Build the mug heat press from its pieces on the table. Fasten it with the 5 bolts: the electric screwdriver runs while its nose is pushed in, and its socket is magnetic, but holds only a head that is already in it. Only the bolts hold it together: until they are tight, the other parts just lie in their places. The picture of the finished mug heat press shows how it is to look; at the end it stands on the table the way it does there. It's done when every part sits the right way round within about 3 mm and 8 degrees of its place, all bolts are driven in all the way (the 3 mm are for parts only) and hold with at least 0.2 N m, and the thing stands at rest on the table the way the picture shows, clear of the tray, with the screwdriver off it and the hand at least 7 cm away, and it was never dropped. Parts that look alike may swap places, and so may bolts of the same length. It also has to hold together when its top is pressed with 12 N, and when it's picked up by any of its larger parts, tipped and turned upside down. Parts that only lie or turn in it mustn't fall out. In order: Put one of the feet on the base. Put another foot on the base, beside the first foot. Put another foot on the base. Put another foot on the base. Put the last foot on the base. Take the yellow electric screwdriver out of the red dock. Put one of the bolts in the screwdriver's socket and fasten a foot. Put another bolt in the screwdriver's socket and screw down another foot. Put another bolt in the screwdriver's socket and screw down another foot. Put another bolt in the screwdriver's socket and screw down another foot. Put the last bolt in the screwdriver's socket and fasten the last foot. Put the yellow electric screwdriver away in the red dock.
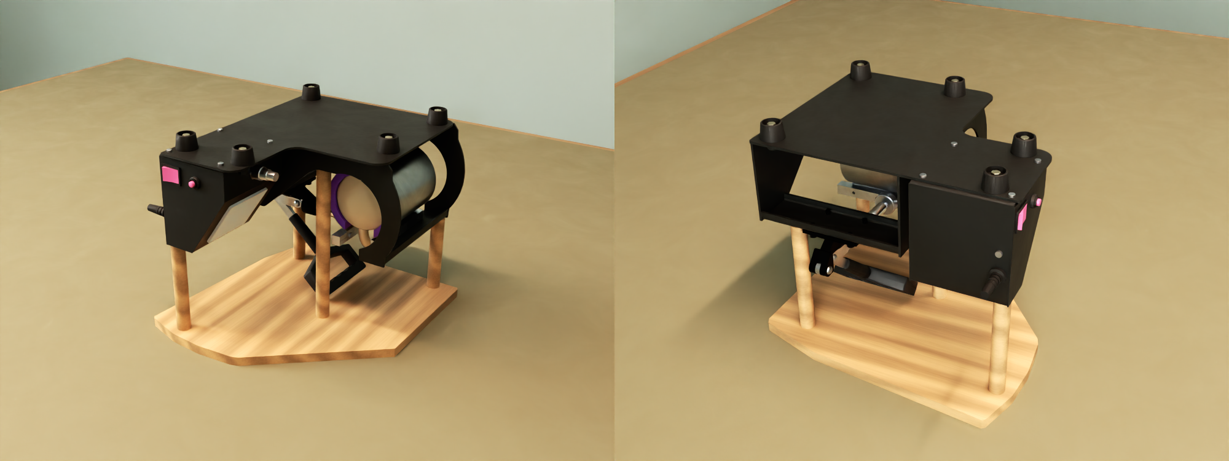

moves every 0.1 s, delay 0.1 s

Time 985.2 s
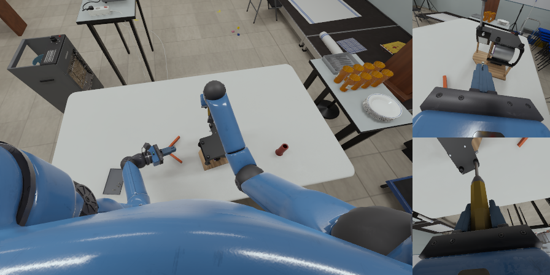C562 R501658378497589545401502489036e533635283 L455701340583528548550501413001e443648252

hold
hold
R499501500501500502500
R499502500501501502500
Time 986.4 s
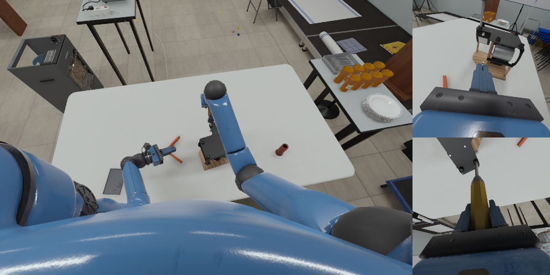C562 R501658378496589545401501488036e534635283 L455701340583528548550501413001e443648252

R500502501
R499502502
hold
R498501502
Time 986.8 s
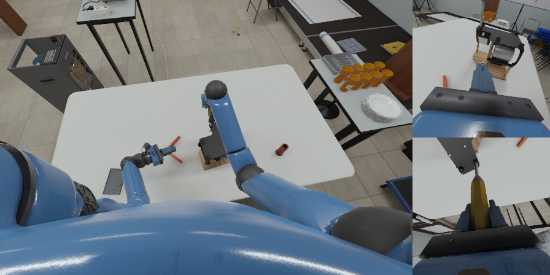C562 R501658378495589545401501487036e534635284 L455701340583528548550501413001e443648252

hold
hold
hold
R499503501501501501500
R499505502501502501500
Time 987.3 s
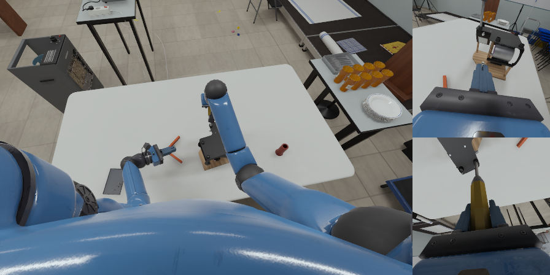C562 R501658378495589545401501488036e534635284 L455701340583528548550501413001e443648252

R499506501
R499506501
R499506501
R499506502
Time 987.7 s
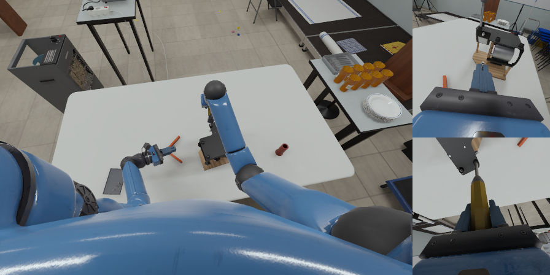C562 R501659378496589545401501489036e534635284 L455701340583528548550501413001e443648252

R499507502
hold
hold
hold
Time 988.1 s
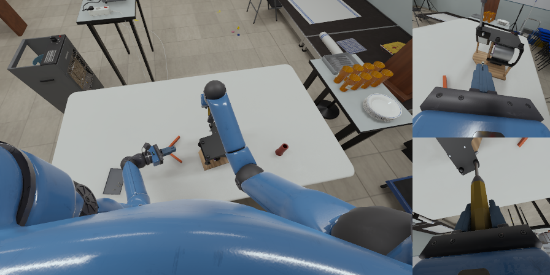C562 R501659379496589545401501489036e533635284 L455701340583528548550501413001e443648252

hold
hold
R499507501
R499508501
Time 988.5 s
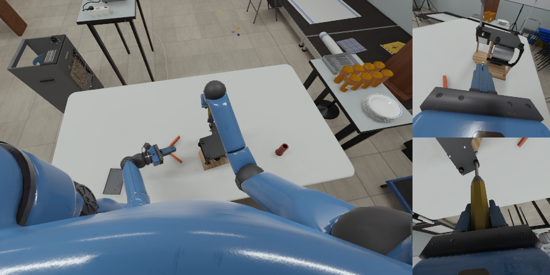C562 R501659378496589545401501489036e533635284 L455701340583528548550501413001e443648252

hold
hold
hold
hold
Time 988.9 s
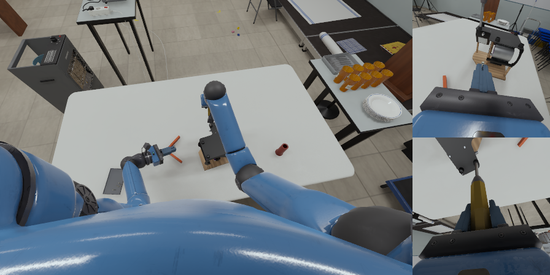C562 R501659379496589545401501489036e534635284 L455701340583528548550501413001e443648252

hold
hold
hold
hold
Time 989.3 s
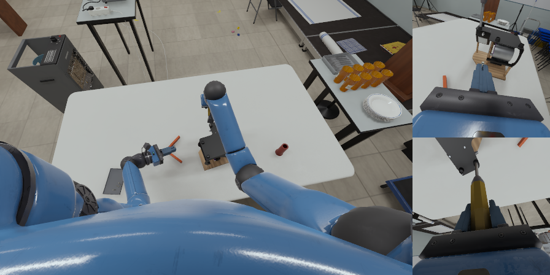C562 R501659378496589545401501489036e534635284 L455701340583528548550501413001e443648252

hold
hold
hold
R499507501
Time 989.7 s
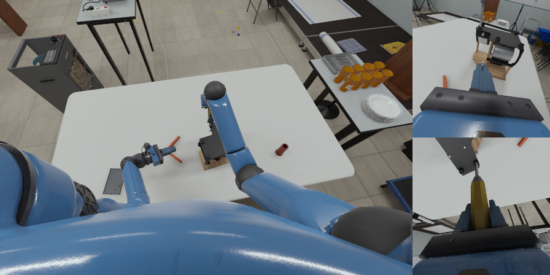C562 R501659378496589545401501489036e534635284 L455701340583528548550501413001e443648252

hold
hold
R499507502
R499508502
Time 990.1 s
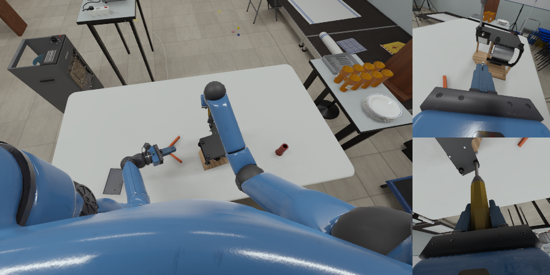C562 R501659379496589545401501489036e534635284 L455701340583528548550501413001e443648252

hold
hold
hold
hold
